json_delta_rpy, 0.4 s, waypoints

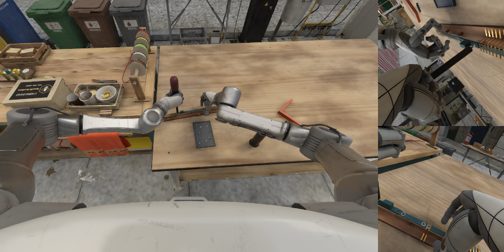R 637 -75 28, -6 26 -97, 98 21 0, 21, tips 15 25 122, 17 77 124, 7 47 80, -11 43 71. L 672 82 142, 98 17 -10, -16 98 11, 0, tips 23 -67 114, 22 -45 68, 6 -43 69, -11 -40 64. Base. Head 0 58. Camera 125 0 683, 53 0 -85, 0 -100 0

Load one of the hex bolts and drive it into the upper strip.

{"right": {"position": {"x": -0.1, "y": 0.0, "z": 0.1}, "grip": 0.19, "thumb": {"thumb_x": -0.5, "thumb_y": 0.1, "thumb_z": -0.4}, "index": {"index_x": -0.1, "index_y": -0.7, "index_z": -0.1}, "middle": {"middle_x": -0.4, "middle_y": 0.2, "middle_z": -0.2}, "ring": {"ring_x": 0.0, "ring_y": 0.0, "ring_z": -0.7}}, "left": {"position": {"x": -0.1, "y": 0.0, "z": 0.4}, "rotation": {"roll": -0.2, "pitch": 0.1, "yaw": -0.5}, "thumb": {"thumb_x": 0.7, "thumb_y": -3.1, "thumb_z": -1.9}, "index": {"index_x": -0.3, "index_y": -1.1, "index_z": -3.8}, "middle": {"middle_x": -0.7, "middle_y": -8.1, "middle_z": -4.9}, "ring": {"ring_x": -0.5, "ring_y": -6.8, "ring_z": -7.4}}, "base": {"forward": -0.3, "left": 0.1, "turn_left": 0.0}}
